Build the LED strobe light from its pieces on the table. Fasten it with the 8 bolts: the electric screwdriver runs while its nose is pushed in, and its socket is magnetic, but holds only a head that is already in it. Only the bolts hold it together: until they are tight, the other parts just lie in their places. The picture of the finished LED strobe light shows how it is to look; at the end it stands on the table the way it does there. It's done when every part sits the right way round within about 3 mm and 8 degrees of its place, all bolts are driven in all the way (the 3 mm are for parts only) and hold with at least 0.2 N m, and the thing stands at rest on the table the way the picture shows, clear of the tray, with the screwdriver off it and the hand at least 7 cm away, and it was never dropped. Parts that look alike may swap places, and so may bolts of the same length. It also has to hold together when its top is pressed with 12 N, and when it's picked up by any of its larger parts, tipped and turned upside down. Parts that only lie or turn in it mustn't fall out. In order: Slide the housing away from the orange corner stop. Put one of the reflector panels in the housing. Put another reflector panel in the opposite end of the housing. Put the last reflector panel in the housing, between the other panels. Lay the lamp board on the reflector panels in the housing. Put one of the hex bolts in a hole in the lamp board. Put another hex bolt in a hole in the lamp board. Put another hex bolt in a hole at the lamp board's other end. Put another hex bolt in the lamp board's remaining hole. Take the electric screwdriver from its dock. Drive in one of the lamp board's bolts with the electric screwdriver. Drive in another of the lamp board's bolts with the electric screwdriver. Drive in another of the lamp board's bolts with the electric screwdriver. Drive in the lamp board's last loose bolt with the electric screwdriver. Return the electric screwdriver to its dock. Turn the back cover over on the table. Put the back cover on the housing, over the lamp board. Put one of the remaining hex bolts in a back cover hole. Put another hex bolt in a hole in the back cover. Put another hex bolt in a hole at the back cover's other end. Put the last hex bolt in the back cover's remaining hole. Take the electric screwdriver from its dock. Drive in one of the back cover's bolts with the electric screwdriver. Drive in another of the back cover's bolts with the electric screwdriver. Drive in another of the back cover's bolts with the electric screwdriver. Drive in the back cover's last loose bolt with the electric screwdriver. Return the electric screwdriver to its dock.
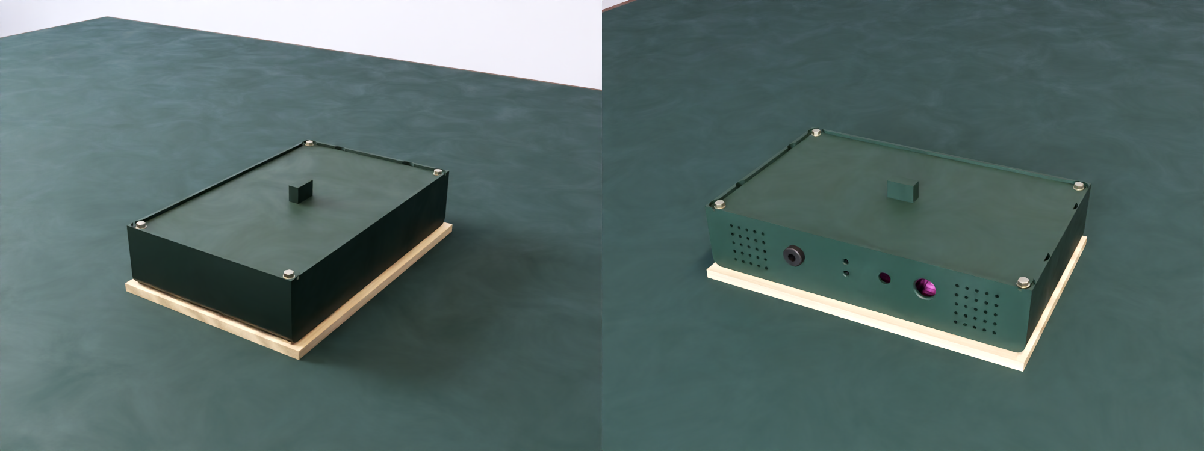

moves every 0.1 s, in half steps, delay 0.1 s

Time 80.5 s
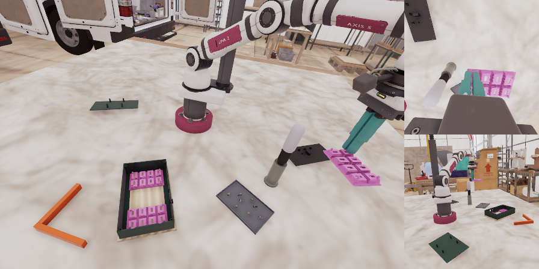C539 R590563330500600500503500400003

R468462497504550501500
R463482492502560500500
R460494487502564502500
R459498483502566502500
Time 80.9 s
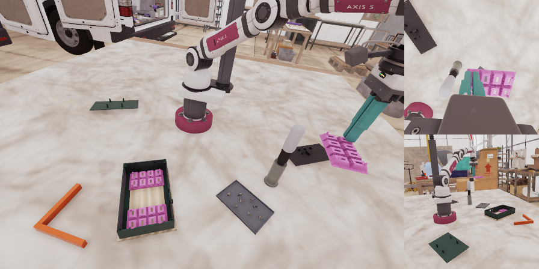C539 R584558329501600501469501405003

R455500480500566502500
R451502479500568500500
R446500478500568500500
R444500477500566502500
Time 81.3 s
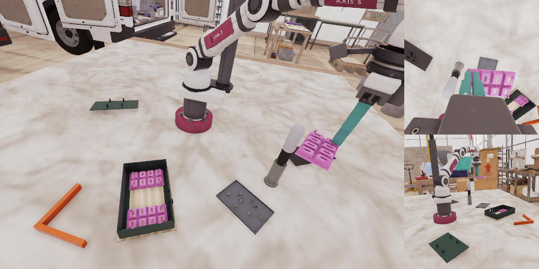C539 R575558325501600501428501430003

R441504479500566502500
R439512480500566502500
R435520479500568502500
R433526477500568502500
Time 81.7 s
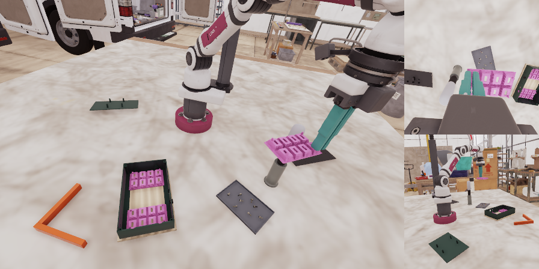C539 R563560320500600501404501471003

R429530478500566500500
R426534484500566500500
R421534487500566502500
R419532486500568502500
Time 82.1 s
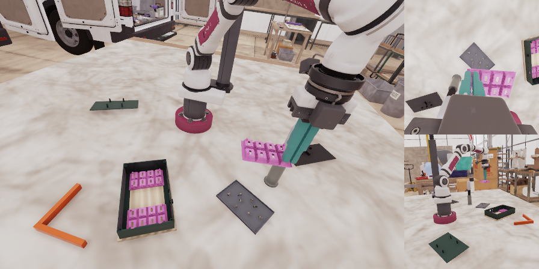C539 R548567316501600501402501519003

R417530486500568502500
R416532490502566502500
R417534494500566502500
R419534496500566502500
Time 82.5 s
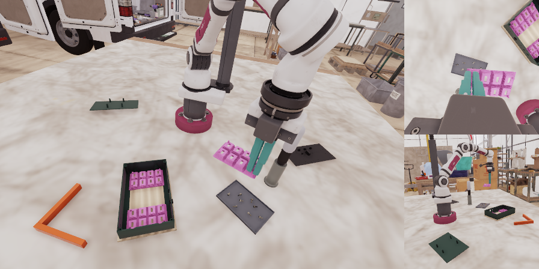C539 R528574313501600501426500567003

R419534496500568502500
R416536500500568502500
R415536504500566502500
R417536506500566502500
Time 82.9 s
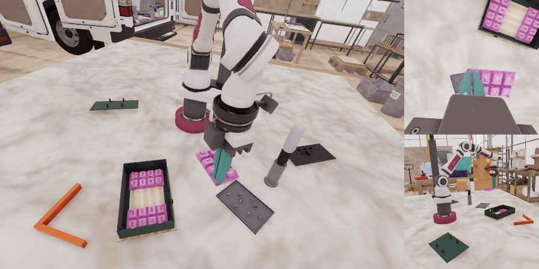C539 R513581313500600500460500592003

R418536511500566502500
R418534517500566502500
R420532519500566502500
R422532520500566502500
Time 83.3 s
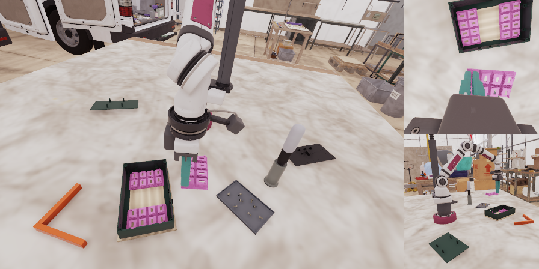C539 R494589316500600500513500599003

R424532520502568502500
R428534521502568500500
R429534523500566502500
R430532528500566502500
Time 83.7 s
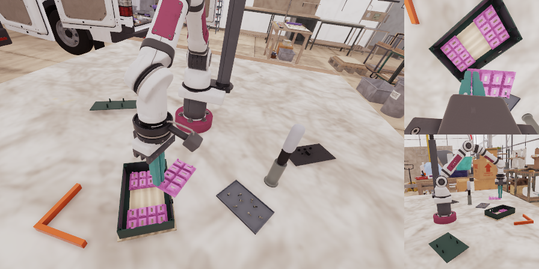C539 R479596320500600500557499582003

R432530530500566502500
R436530529500566502500
R443528526500562502500
R452526524502554502500
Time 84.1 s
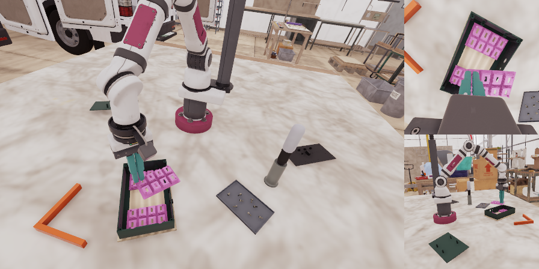C539 R467602326500600500586500552003

R466522517500542502500
R477514511500528502500
R489506506500516502500
R496502501
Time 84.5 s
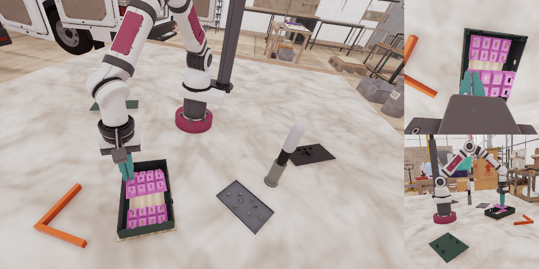C539 R460606329499600500597501526003

R500500500500502500500
hold
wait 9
R500502500
R500508500
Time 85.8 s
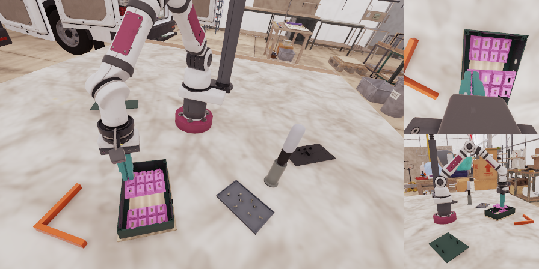C539 R460606329499600500597501525003

R502516502
R501526504498502500500
R501534504496504499500
R500538502496504499500
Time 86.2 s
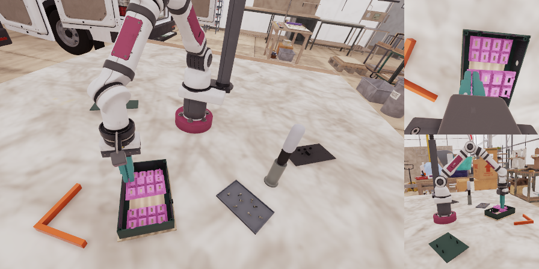C539 R460609330499600500597501524003

R500536502496504499500
R500532502
R500528500
R500522500
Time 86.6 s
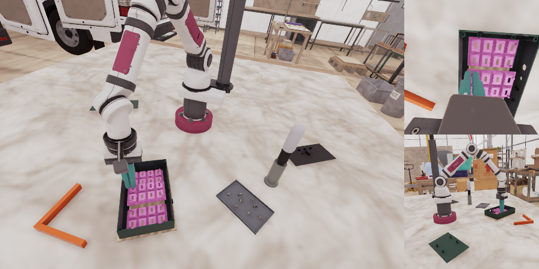C539 R460617330500600498598501522003

R498516500
R500510500
R500506500
R500504498498500500500
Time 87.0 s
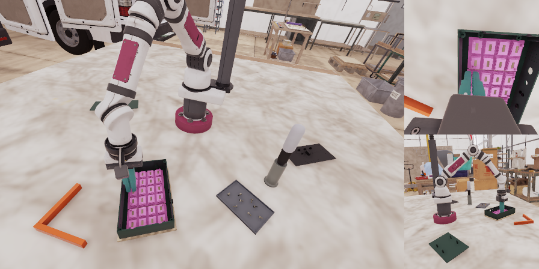C539 R460620330500600498598501522003

R500502498
hold
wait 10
R502500500
hold
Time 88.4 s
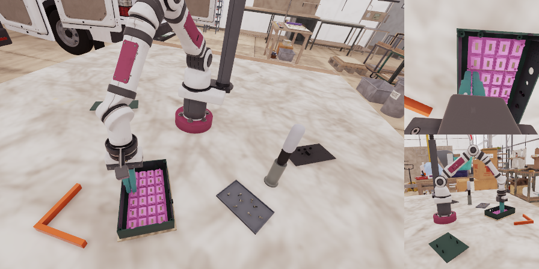C539 R460621330500600497598501522003

R502500500500500500514
R500500500500500500510
hold
hold
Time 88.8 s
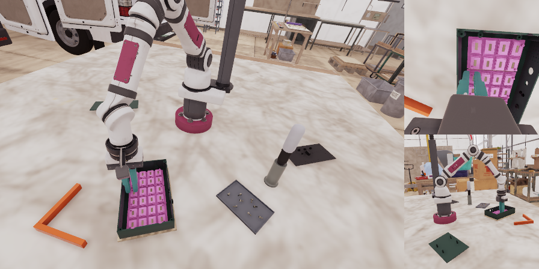C539 R460621330500600497598501522015

hold
R500492498
R500482498
R500468500
R500456500
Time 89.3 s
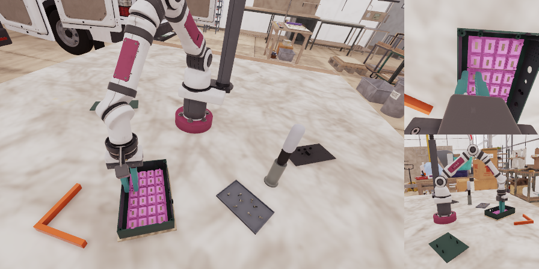C539 R460619330500600497598501522013

R500458502
R500470502
R500484502
hold
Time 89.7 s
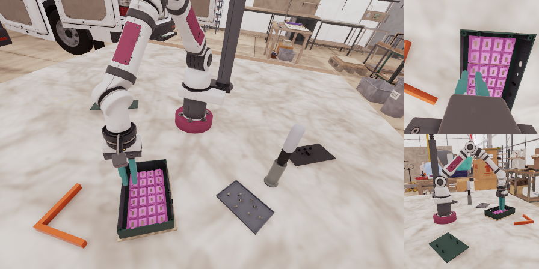C539 R460611330500600496598501522013

hold
hold
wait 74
R502500500500500500505
R509494498500494500500
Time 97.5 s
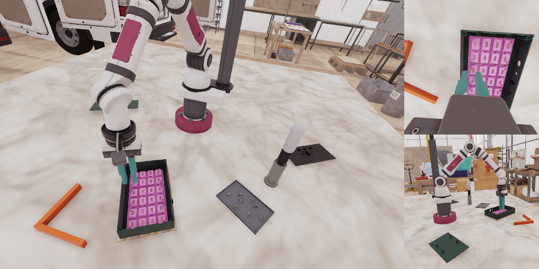C539 R460610330500600497598501522013

R521486497500488500500
R543476493500476500500
R563468491500464500497
R582462491500454500500
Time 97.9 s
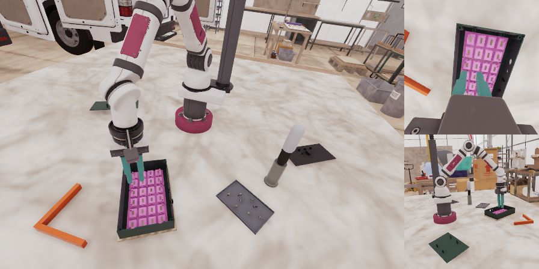C539 R466607329500600497594501534018

R594458492502448500500
R598456493502446500500
R597456497500446498500
R600452500500446498500
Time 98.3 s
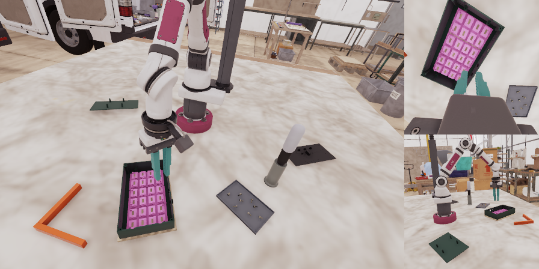C539 R485598327500600497576502565015

R602448502502446498500
R601448506502446498500
R598450511500446498500
R597450513500446498500
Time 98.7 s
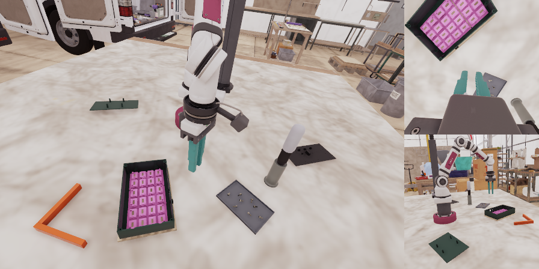C539 R508587329500600497542502591015

R601450514502446498500
R603454517502448498500
R600456518502448498500
R597454524500448498500
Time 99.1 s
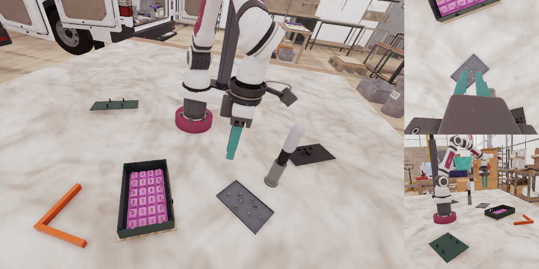C539 R526578331500600498510502599015

R594452527500448498500
R595454531502448498500
R599456534502448498500
R600466537502448498500
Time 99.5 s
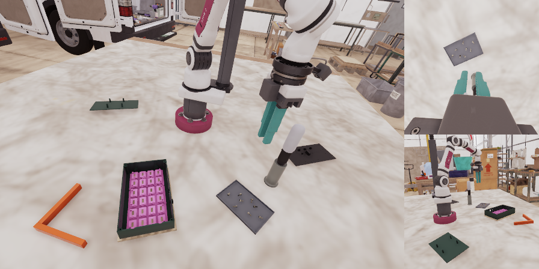C539 R548567338500600499469501595015

R600478537502448498500
R602490539502446498500
R603496543500446498500
R601502551500446498500
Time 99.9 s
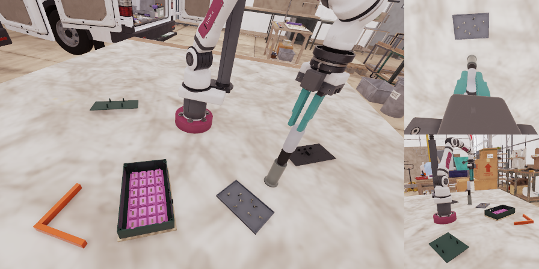C539 R566564345500600500440500580015

R598504557502444498500
R594512558502446498500
R586522556500448498500
R578540554500452498500
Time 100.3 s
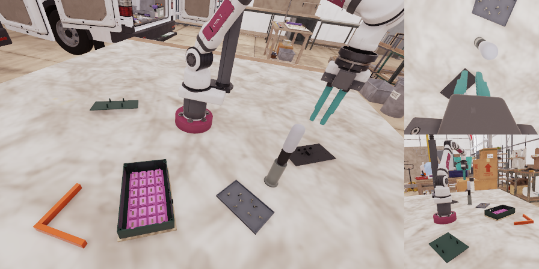C539 R588566358500600500412500547015

R570554552502454498500
R566566552502456500500
R566572552500458498500
R566578554500460498500
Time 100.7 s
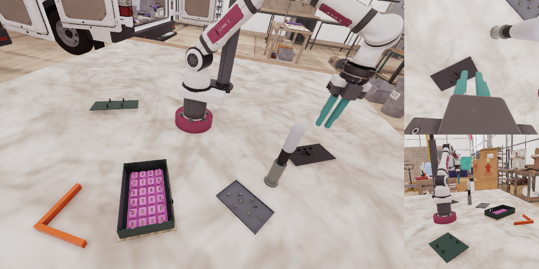C539 R602579369499600500402499518015

R564580553500460498500
R564578553500460498500
R560574552501460496500
R553566549501462496500
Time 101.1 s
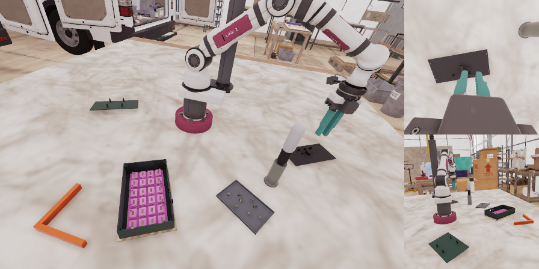C539 R613593379498600500400498493015

R541556544499466496500
R530540533499476496500
R518524520500484498500
R508512510500492498500
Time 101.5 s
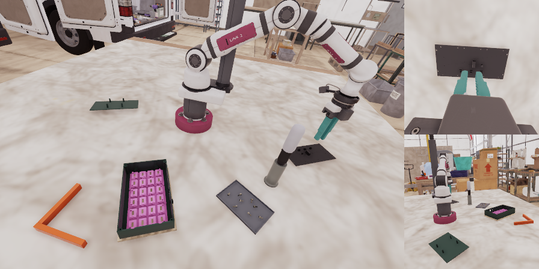C539 R621603387500600500404500472015

hold
R502502500
hold
hold
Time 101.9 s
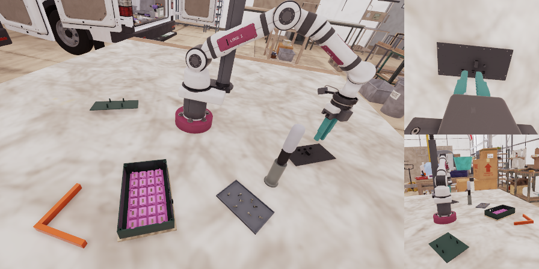C539 R621604387500600500405500470015

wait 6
R498508500
R494518499
R490532498
R489544495502500502500
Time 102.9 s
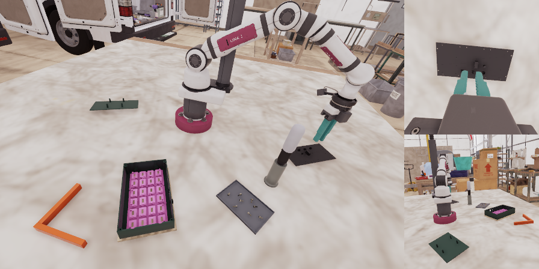C539 R621607387501600500405500470015

R489550494
R491550494500500500500
R493542494
R497532495
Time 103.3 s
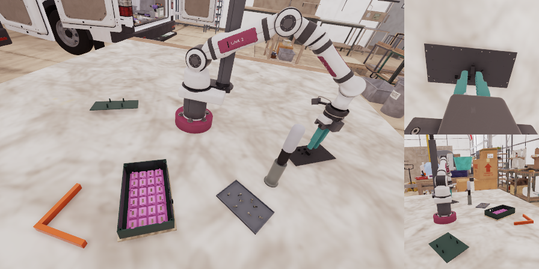C539 R619617386499600500405500470015

R500524498
R502518500
R502512500
R500508500
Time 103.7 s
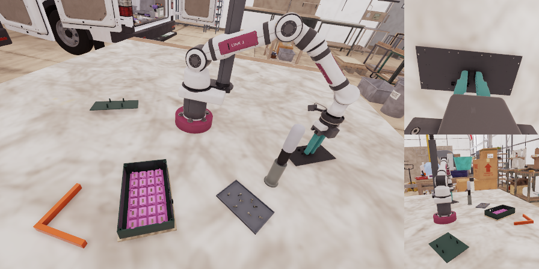C539 R619621386500600500405500470015

R500504498
hold
hold
R500500500498500498485
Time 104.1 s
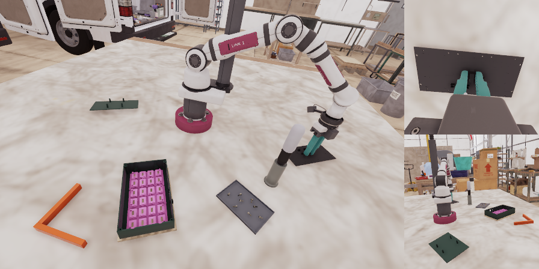C539 R619622386500600500405500470015

hold
R500500500500500500500
hold
hold
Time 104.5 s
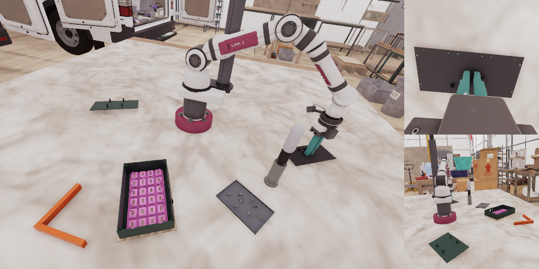C539 R619622386501600500405500470007

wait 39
R500496500
R502486500
R500466498500502500500
R499448494
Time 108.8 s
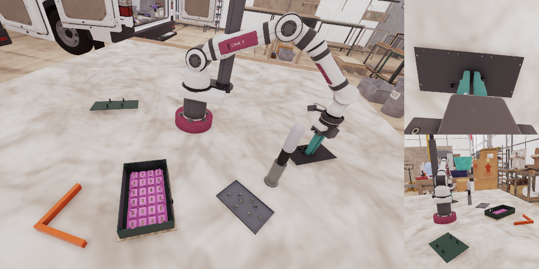C539 R619619385500600500404500471007

R494428489500504500500
R491414484500506500500
R485402482500508500500
R482396480500508500500
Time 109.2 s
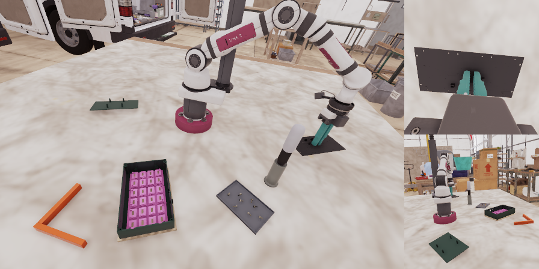C539 R618605383501600500404501474007

R480394481500508502500
R479392483500506502500
R481392484500506502500
R480396481500508502500
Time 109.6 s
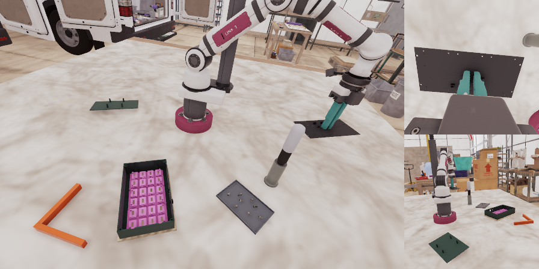C539 R614582379502600499402502479007

R478402479500510502500
R470410477502510502500
R458430468501514504500
R446450459501518504500
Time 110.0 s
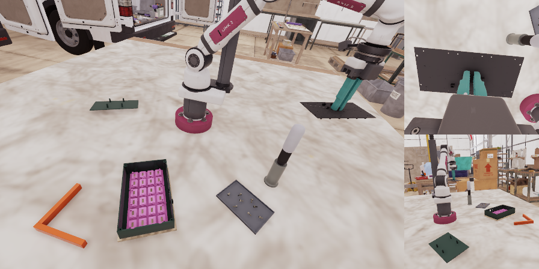C539 R608563375501600500401501485007

R432470448501524504500
R421484440502528502500
R413494438500530502500
R409500441499530504500
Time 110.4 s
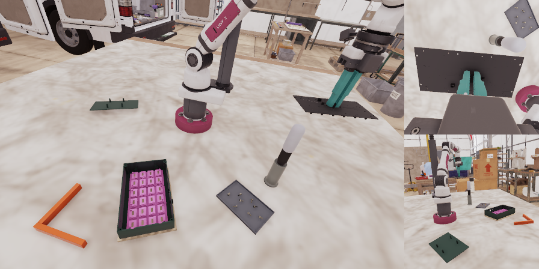C539 R592557362500600501400500505007

R404502444499530504500
R401502445499530504500
R401500447499530504500
R401498449499530504500
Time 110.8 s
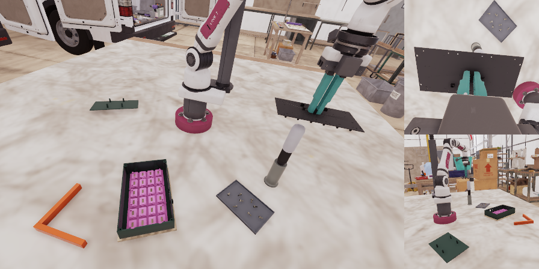C539 R572557351499600501404499526007

R398496453499530504500
R397498455499530504500
R396502461501530504500
R397508465502530502500
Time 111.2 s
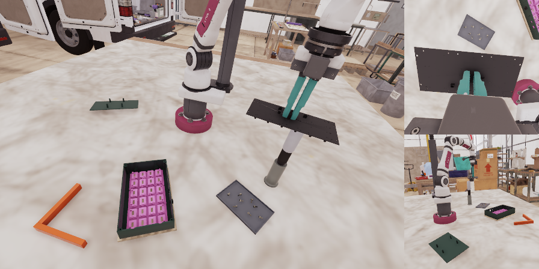C539 R551557342498600501411498546007

R397518467502530502500
R398530469501530504500
R404542473501528504500
R407554475499526504500
